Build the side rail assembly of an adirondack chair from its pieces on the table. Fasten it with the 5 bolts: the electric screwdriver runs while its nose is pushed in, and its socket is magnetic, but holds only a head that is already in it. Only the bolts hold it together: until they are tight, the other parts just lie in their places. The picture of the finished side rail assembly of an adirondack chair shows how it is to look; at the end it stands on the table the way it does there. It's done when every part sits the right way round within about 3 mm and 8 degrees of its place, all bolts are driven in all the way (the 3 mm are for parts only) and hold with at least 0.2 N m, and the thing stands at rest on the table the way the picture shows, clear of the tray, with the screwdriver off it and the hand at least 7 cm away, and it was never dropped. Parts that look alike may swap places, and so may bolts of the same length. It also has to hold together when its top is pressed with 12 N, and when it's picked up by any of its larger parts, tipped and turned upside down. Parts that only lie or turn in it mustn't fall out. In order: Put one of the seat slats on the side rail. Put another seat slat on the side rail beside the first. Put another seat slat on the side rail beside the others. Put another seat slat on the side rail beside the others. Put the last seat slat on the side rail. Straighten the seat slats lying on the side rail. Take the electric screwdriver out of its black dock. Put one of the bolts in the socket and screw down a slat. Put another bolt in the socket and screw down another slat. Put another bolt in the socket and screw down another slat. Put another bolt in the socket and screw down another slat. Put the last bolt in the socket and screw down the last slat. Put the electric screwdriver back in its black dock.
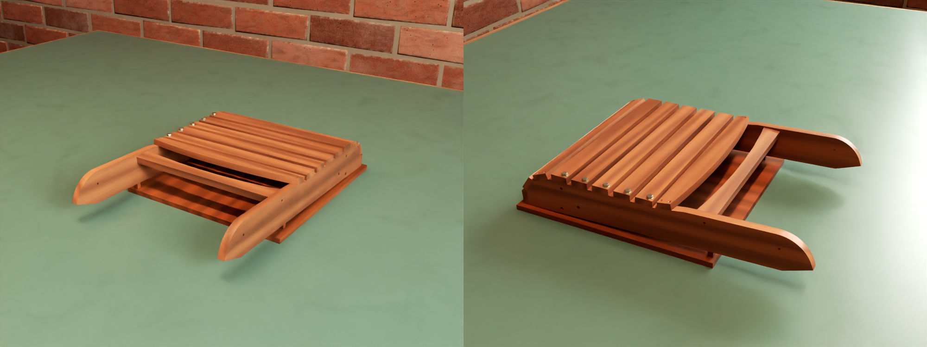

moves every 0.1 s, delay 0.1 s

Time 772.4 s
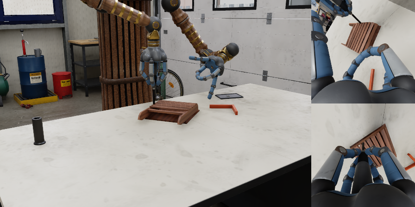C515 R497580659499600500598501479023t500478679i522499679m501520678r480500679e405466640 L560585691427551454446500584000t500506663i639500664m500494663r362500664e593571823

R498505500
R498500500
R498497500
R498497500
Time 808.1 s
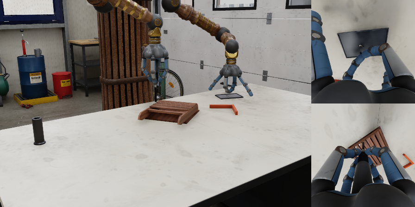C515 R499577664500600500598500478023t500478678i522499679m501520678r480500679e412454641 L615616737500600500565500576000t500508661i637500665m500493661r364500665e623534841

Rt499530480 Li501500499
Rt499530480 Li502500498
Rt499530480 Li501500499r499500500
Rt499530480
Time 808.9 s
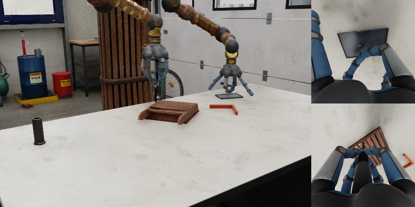C515 R499577664500600500598500478023t500478678i522499679m501520678r480500679e412454641 L615616737500600500565500576000t500508661i639500663m500493661r361500664e623534841

Rt499530480
Rt499530480
Rt499530480
Rt499530480
Rt499530480
Rt499530480
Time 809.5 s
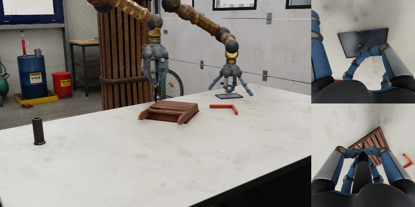C515 R499577664500600500598500478023t500478678i522499679m501520678r480500679e412454641 L615616737500600500565500576000t500507661i639500663m500493661r363500665e623534841

Rt499530480
Rt499530480
Rt499530480
Rt499530480
Rt499530480
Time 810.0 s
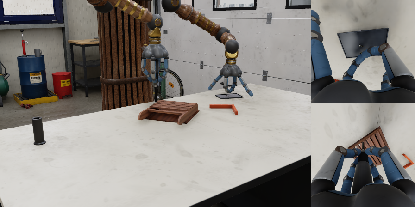C515 R499577664500600500598500478023t500478678i522499679m501520678r480500679e412454641 L615616737500600500565500576000t500507661i639500663m500493661r363500665e623534841

Rt499530480 Lm501502499
Rt499530480
Rt499530480m499457466
Rt499530480 Lm500502499
Rt499530480
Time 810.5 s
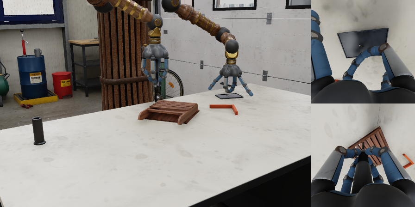C515 R499577664500600500598500478023t500478678i522499679m501520678r480500679e412454641 L615616737500600500565500576000t500507661i639500663m500494661r363500665e623534841

Rt499530480 Lt500498499
Rt499530480
Rt499530480
Rt499530480
Rt499530480
Rt499530480
Rt499530480
Rt499530480
Rt499530480
Rt499530480
Rt499530480
Rt499530480
Rt499530480
Rt499530480
Rt499530480
Rt499530480
Rt499530480
Rt499530480
Rt499530480
Rt499530480
Rt499530480
Rt499530480
Rt499530480
Rt499530480
Rt499530480
Rt499530480
Rt499530480
Rt499530480
Rt499530480 Lm499502498
Rt499530480
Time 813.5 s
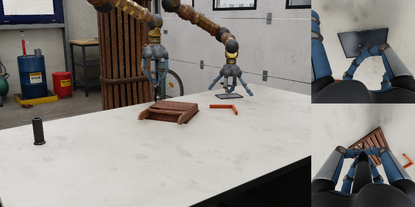C515 R499577664500600500598500478023t500478678i522499679m501520678r480500679e412454641 L615616737500600500565500576000t500507661i639500663m500494661r363500665e623534841

Rt499530481
Rt499530481
Rt499530480
Rt499530480
Rt499530480
Rt499530480
Rt499530480
Rt499530480
Rt499530480
Rt499530480
Rt499530480
Rt499530480
Rt499530480
Rt499530480
Rt499530480m500457466
Rt499530480
Rt499530480
Rt499530480
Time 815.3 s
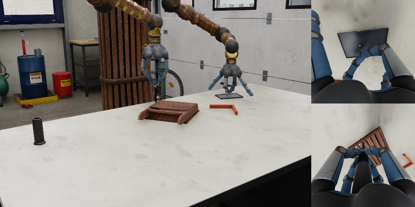C515 R499577664500600500598500478023t500478679i522499679m501520678r480500679e412454641 L615616737500600500565500576000t500507661i639500663m500493661r363500665e623534841

Rt499530480
Rt499530480
Rt499530480
Rt499530480
Rt499530480
Rt499530480
Rt499530480
Rt499530480
Rt499530480
Rt499530480
Rt499530480r544500465
Rt499530480
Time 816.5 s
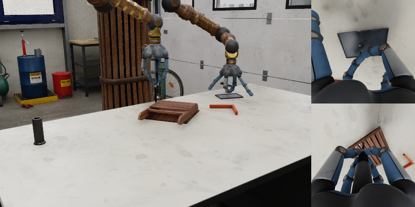C515 R499577664500600500598500478023t500478679i522499679m501520678r480500679e412454641 L615616737500600500565500576000t500507661i639500663m500493661r363500665e623534841

Rt499530480
Rt499530480
Rt499530480
Rt499530480
Rt499530480
Rt499530480
Rt499530480m499457466
Rt499530480
Rt499530480
Rt499530480
Rt499530480
Rt499530480
Rt499530480
Rt499530480i456501466
Rt499530480
Rt499530480
Rt499530480
Rt499530480
Rt499530480
Rt499530480
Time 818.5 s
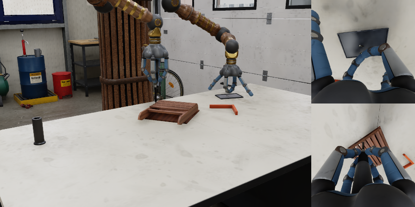C515 R499577664499600500598500478023t500478679i522499679m500520678r480500679e412454641 L615616737500600500565500576000t500507661i639500663m500493661r363500665e623534841

R499498501t499530480
Rt499530480
Rt499530480
Rt499530480
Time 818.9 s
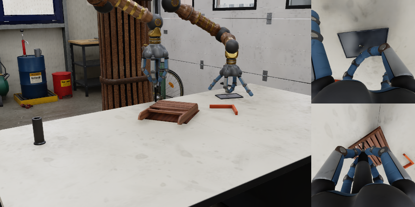C515 R499577664499600499598501478023t500478679i522499679m500520678r480500679e412454641 L615616737500600500565500576000t500507661i639500663m500493661r363500665e623534841

Rt499530480
Rt499530480
Rt499530480
Rt499530480
Rt499530480
Rt499530480
Rt499530480
Rt499530480
Rt499530480
Rt499530480
Rt499530480
Rt499530480
Rt499530480
Rt499530480
Rt499530480
Rt499530480
Rt499530480i456500466
Rt499530480
Rt499530480 Lm499502499
Rt499530480
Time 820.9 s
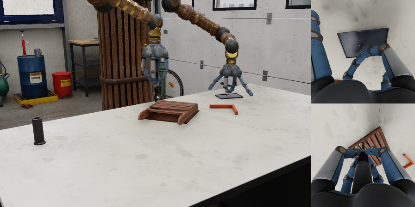C515 R499577664499600499598500478023t500478679i522499679m500520678r480500679e412454641 L615616737500600500565500576000t500507661i639500663m500493661r363500665e623534841

Rt499530480
Rt499530480 Lt500498499
Rt499530480
Rt499530480
Rt499530480 Lm500503498
Rt499530480
Rt499530480
Rt499530480
Rt499530480
Rt499530480
Rt499530480
Rt499530480
Rt499530480
Rt499530480
Rt499530480
Rt499530480
Rt499530480
Rt499530480
Rt499530480
Rt499530480
Rt499530480
Rt499530480
Rt499530480
Rt499530480
Rt499530480
Rt499530480
Rt499530480
Rt499530480
Rt499530480
Rt499530480
Rt499530480
Rt499530480r544499464
Rt499530480
Rt499530480
Rt499530480
Rt499530480
Rt499530480
Rt499530480
Rt499530480
Rt499530480
Rt499530480
Rt499530480
Rt499530480
Rt498530480m500457465
Rt498530480
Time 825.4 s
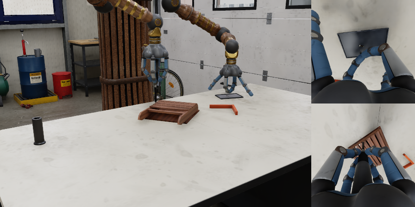C515 R499577664499600499598500478023t500478679i522499679m500520678r480500679e412454641 L615616737500600500565500576000t500507662i639500663m499493662r363500665e623534841

Rt498530480
Rt498530480m500457466 Lt500498498
Rt498530480
Rt498530480
Rt498530480
Rt498530480
Rt498530480
Rt498530480
Rt498530480
Rt498530480
Rt498530480 Lm501503498
Rt498530480
Rt498530480
Rt498530480
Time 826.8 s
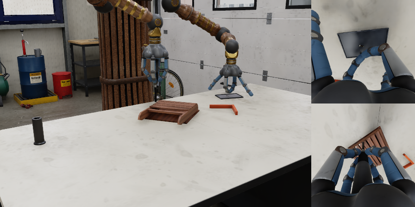C515 R499577664499600499598500478023t500478679i522499679m501520678r480500679e412454641 L615616737500600500565500576000t500507661i639500663m500493662r363500665e623534841

Rt498530480
Rt498530480
Rt498530480
Rt498530480
Rt498530480
Rt498530480
Rt498530480
Rt498530480
Rt498530480
Rt498530480
Rt498530480
Rt498530480
Rt498530480
Rt498530480
Rt498530480
Rt498530480
Rt498530480
Rt498530480
Rt498530480
Rt498530480
Rt498530480
Rt498530480
Rt498530480
Rt498530480
Rt498530480
Rt498530480
Rt498530480
Rt498530480
Rt498530480
Rt498530480
Rt498530480
Rt498530480
Rt498530480
Rt498530480
Rt498530480
Rt498530480
Rt498530480
Rt498530480
Rt498530480
Rt498530480
Rt498530480
Rt498530480
Rt498530480
Rt498530480
Rt498530480r544500465
Rt498530480
Rt498530480
Rt498530480
Rt498530480
Rt498530480
Rt498530480
Rt498530480
Rt498530480
Rt498530480
Rt498530480
Rt498530480
R499498502t498530480
Rt498530480
R499498502t498530480
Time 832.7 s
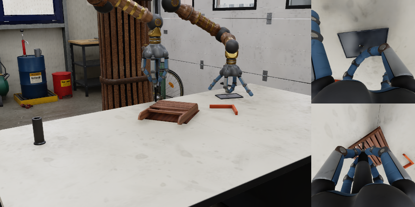C515 R499577665499600499598500478023t500478679i522499679m501520678r480500679e412454641 L615616737500600500565500576000t500507661i639500663m500493662r363500665e623534841

Rt498530480
Rt498530480
Rt498530480
Rt498530480
Rt498530480
Rt498530480
Rt498530480
Rt498530480
Rt498530480
Rt498530480
Rt498530480
Rt498530480
Rt498530480
Rt498530480
Rt498530480
Rt498530480
Rt498530480
Rt498530480
Rt498530480
Rt498530480
Rt498530480
Rt498530480
Rt498530480
Rt498530480
Rt498530480
Rt498530480
Rt498530480
Rt498530480
Rt498530480
Rt498530480i456501466
Rt498530480
Rt498530480
Rt498530480
Rt498530480
Rt498530480
Rt498530480
Rt498530480
Rt498530480
Rt498530480
Rt498530480
Rt498530480
Rt498530480
Rt498530480
Rt498530480
Rt498530480
Rt498530480
Rt498530480
Rt498530480
Rt498530480
Rt498530480
Rt498530480r544499464
Rt498530480
Rt498530480
Rt498530480
Rt498530480
Rt498530480
Rt498530480
Rt498530480
Rt498530480
Rt498530480
Rt498530480
Rt498530480
Rt498530480
Rt498530480
Rt498530480i456500466
Rt498530480
Rt498530480
Rt498530480
Rt498530480
Rt498530480
Rt498530480
Rt498530480
Rt498530480
Rt498530480
Rt498530480
Rt498530480
Rt498530480
Rt498530480
Rt498530480
Rt498530480
Rt498530480
Rt498530480
Rt498530480
Rt498530480
Rt498530480
Rt498530480
Rt498530480
Rt498530480
Rt498530480
Rt498530480
Rt498530480
Rt498530480 L499498500
R500500500t498530480 L499492500499498501500
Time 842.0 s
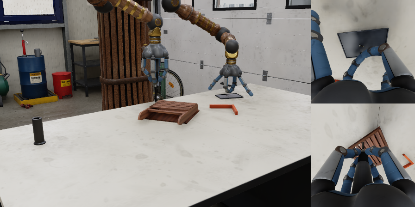C515 R499577665499600499598500478023t500478679i522499679m501520678r480500679e412454641 L615616737500600500565500576000t500507661i639500663m500493662r363500665e623534841

R500502499t498530480 L498484499498495503500
R499503500t498530480e503503499 L492476495497491507500
R499505500t498530480 L486470488495488509500
R500507500t498530480 L481473482494485512500
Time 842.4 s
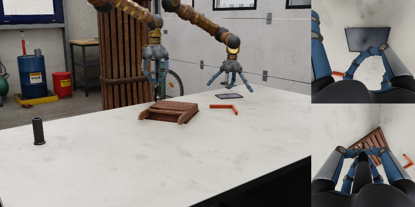C515 R499578665499600500598501478023t500478679i522499679m501520678r480500679e413454641 L613609736494600497558506581000t500507661i639500663m500493662r363500665e622535842

R499507500t498530480 L476479477494482514500
R499507500t498530480 L473483475495481516500
R498508500t498530480 L471486474496481518500
Rt500531479i456501467m499458467r543500466 L470489473496480519500
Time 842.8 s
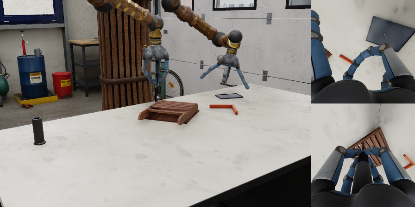C515 R500579665499600499598501478022t500478679i522499679m501520678r480500679e413455641 L601598725474595484528524593000t500507661i639500663m500493662r363500665e617542841

R498509500 L469490472497480520500e482527489
R498510500 L469490473498481521500
R498510501 L470490473499482522500
R498511500 L470491473500483522500
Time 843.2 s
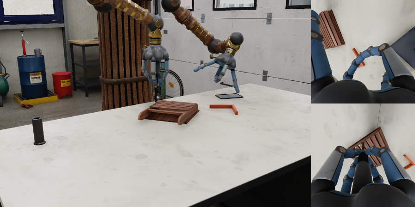C515 R499579665499600500598501478022t500478678i522499679m501520678r480500679e413456641 L588594715455585472495528596000t500507661i639500663m500493662r363500665e609554836

R498513500t500526484i463501475m500465475r537500474 L470491472501484522500
R498514500t500510495i485500492m500485492r515500492 L470490471501485521500e480521484
R497514500t500501500i499500500m500499500r501500500 L469490471502487520500
R497515500t500501500m500499500r501500500 L470491473502489519500
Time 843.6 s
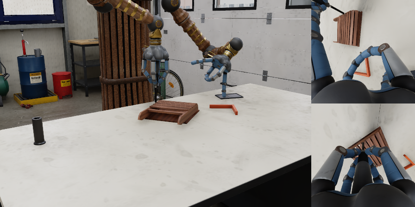C515 R500579665499600499598501478024t500477679i523499679m501520678r480500679e414456641 L572589701436566460460516590000t500507661i639500663m500493662r363500665e600565829

R497516500 L472492475502492517500
R497517500 L478494480502494512500
Re503510498 L485495486501496508500
R497518500m500497499r503500499 L492497493500498504500
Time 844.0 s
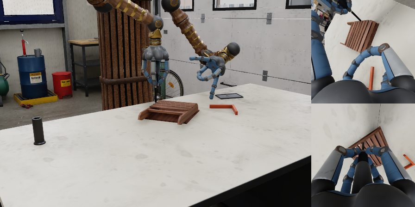C515 R500579665499600499598501478026t500475680i524499680m501521679r478499680e413456641 L561585691428552455448501585000t500507661i639500663m500493662r363500665e592572822

R498518501t500504498i496500499
Ri495501498m500496498r504500498 L499499500
R497518500t500507497i491502496m499493497r509501496
R497518500t500518490i475501485m499477486r526501485
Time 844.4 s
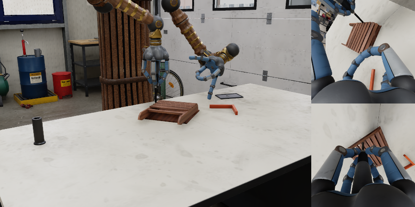C515 R500579665499600499598501478026t500475680i524499680m501521679r478499680e414456641 L560585690427551454447500585000t500507661i639500663m500493662r363500665e591573821

Rt500529482i460501472m499462473r540501472
Rt500533478i455501465m499457466r545501464
Ri455501466
Rr544500465
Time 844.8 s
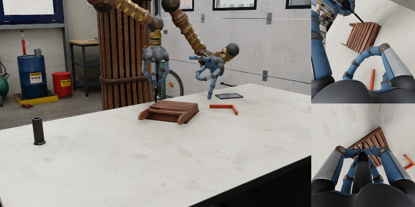C515 R500580665499600499598501478023t500477679i523499679m501519678r480500679e414456641 L560585690427551454447500585000t500507661i639500663m500493662r363500665e591573821

hold
hold
hold
hold
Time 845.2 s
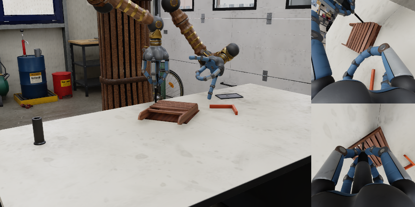C515 R500580665499600499598501478023t500477679i523499679m500519678r480500679e414456641 L560585690427551454447500585000t500507661i639500663m500493662r363500665e591573821

hold
hold
hold
hold
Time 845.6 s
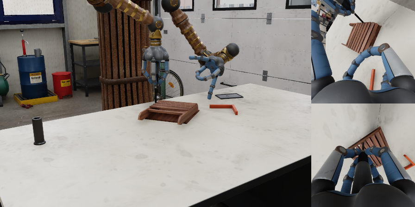C515 R500580665499600499598501478023t500477679i523499679m500519678r480500679e414456641 L560585690427551454447500585000t500507661i639500663m500493662r363500665e591573821

hold
hold
hold
hold
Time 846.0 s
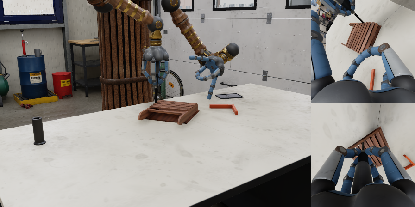C515 R500580665499600499598501478023t500477679i523499679m500519678r480500679e414456641 L560585690427551454447500585000t500507661i639500663m500493662r363500665e591573821

hold
hold
hold
hold
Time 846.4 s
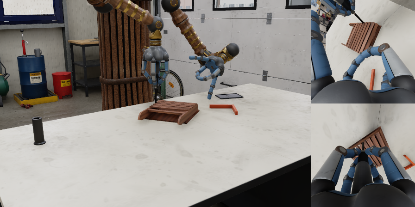C515 R500580665499600499598501478023t500477679i523499679m500519678r480500679e414456641 L560585690427551454447500585000t500507661i639500663m500493662r363500665e591573821

hold
hold
hold
hold
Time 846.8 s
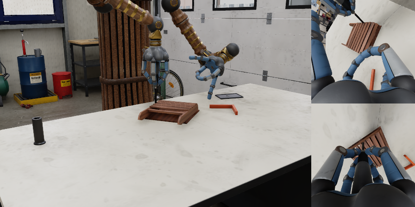C515 R500580665499600499598501478023t500477679i523499679m500519678r480500679e414456641 L560585690427551454447500585000t500507661i639500663m500493662r363500665e591573821

hold
hold
hold
hold
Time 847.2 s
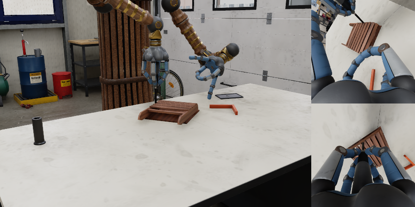C515 R500580665499600499598501479023t500477679i523499679m501519678r480500679e414456641 L560585690427551454447500585000t500507661i639500663m500493662r363500665e591573821

hold
hold
hold
hold
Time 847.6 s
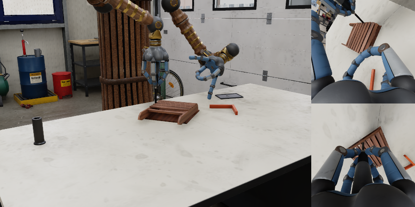C515 R500580665499600499598501479023t500477679i523499679m501519678r480500679e414456641 L560585690427551454447500585000t500507661i639500663m500493662r363500665e591573821

hold
hold
hold
hold
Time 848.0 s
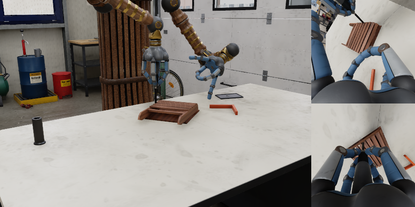C515 R500580665499600499598501478023t500477679i523499679m501519678r480500679e414456641 L560585690427551454447500585000t500507661i639500663m500493662r363500665e591573821

hold
hold
R498511501
R498507501
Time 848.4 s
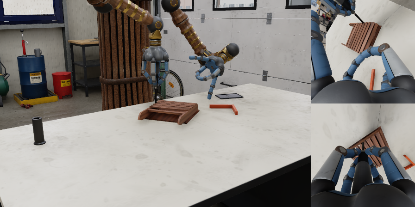C515 R499580665499600499598501478023t500477679i523499679m501520678r480500679e414456641 L560585690427551454447500585000t500507661i639500663m500493662r363500665e591573821

R499503501
R499498500
R499497501
R498500501500500499500
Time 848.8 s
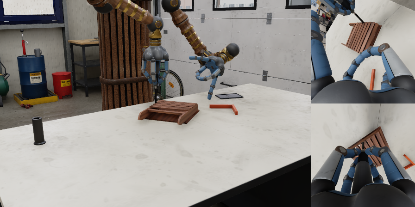C515 R499579664499600500598501478023t500477679i523499679m501520678r480500679e413456641 L560585689427551454447500585000t500507661i639500663m500493662r363500665e591573821

R495501498502500496500e487502501
R491501495505500493500
R486503492507500489500
R482505490509500486500
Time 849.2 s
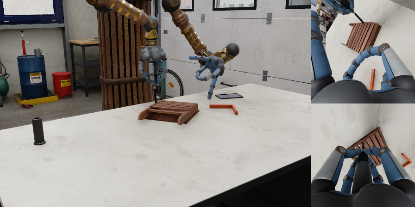C515 R497579663507600505597495478023t500477679i523499679m500520678r480500679e406456642 L560585690427551454447500585000t500507661i639500663m500493662r363500665e590573821

R481506489510500484500
R481506489510501484500
R483507491509501486500e448532519
R486508492508500488500
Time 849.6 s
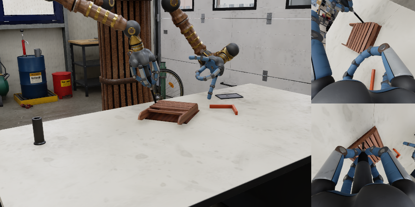C515 R490581659530594519594475476023t500478679i523499679m500520678r480500679e378467649 L559585690427551454447500585000t500507661i639500663m500493662r363500665e590573821

R491504495505500492500m500457466
R495498498502500496500
R500490500501500499500
R502483501
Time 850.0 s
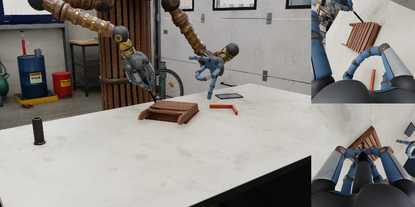C515 R487581657540588525590467474023t500477679i523499679m500520678r480500679e365477656 L559585689427551454447500585000t500507661i639500663m500493662r363500665e590572821

R511477504501500499500e506490497
R523472507502500497500 Le504500499
R532468510503500495500
R536469511504500493500
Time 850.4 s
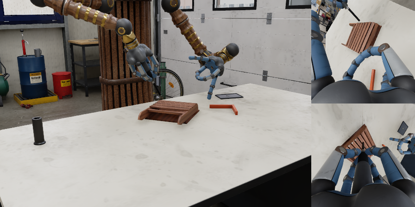C515 R492572658542587527590465473023t500477679i523499679m500520678r480500679e367473655 L559585689427551454447500585000t500507661i639500663m500493662r363500665e591573821

R538474514505499493500
R539474514505500493500e520511489
R540474515505500492500e521509489
R539474515505500492500 Le502501499
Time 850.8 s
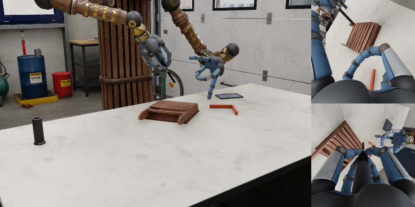C515 R512558663551579533585457470023t500477679i523499679m500520678r480500679e374476651 L559585689427551454447500585000t500507661i639500663m500493662r363500665e591572822

R538478516504500493500e524510490
R537482516503500494500 Le502501498
R529491513502500496500
R518500510
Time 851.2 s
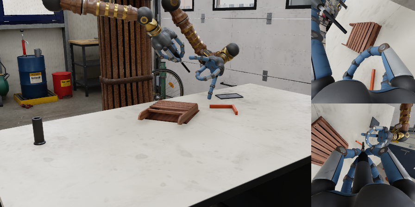C515 R527550669558573537582452468023t500477679i523499679m500520678r480500679e384479646 L560585689427551454447500585000t500507661i639500663m500493662r363500665e591572822

R508501506
hold
hold
hold
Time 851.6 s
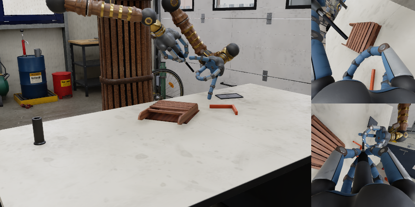C515 R533550671559571538581451468023t500477679i523499679m500520678r480500679e389481644 L560585690427551454447500585000t500507661i639500663m500493662r363500665e591572822

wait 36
Rr544500465
hold
hold
hold
hold
hold
hold
hold
R501500502500501501500
R504504504502502501500e508499497 L499499501501500499500
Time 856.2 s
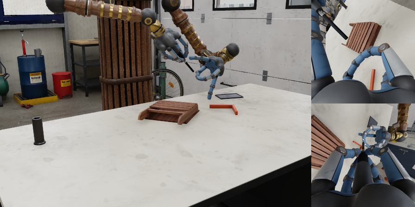C515 R533551671559571538581451467023t500477679i523499679m500520678r480500679e388481644 L560585689427551454447500585000t500507661i639500663m500493662r363500665e591572822

R507507506503503502500 L499499501502499499500e505498497
R508508506503504503500 L500499500
R507507506502504502500i456500466 L501499500501500499500
R503504504
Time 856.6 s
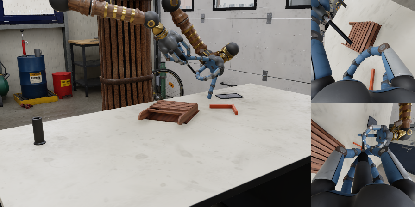C515 R536554673559571538580455461023t500477679i523499679m500520678r480500679e393479643 L560585689428552455446499584000t500507661i639500663m500493662r363500665e592572821

L499499501
hold
hold
hold
hold
